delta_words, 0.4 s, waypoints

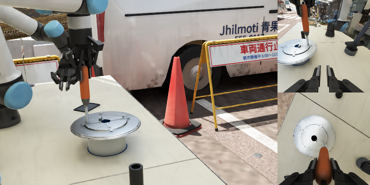R -196 266 1098, -1 100 1, -65 0 -76, 32. L -317 369 1316, 5 42 -91, -99 -9 -10, 14. Camera 557, -1 30 95, 100 4 0

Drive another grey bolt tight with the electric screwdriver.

R down 1 near 1 tipaway 0 close 10 L right 0 tipaway 0
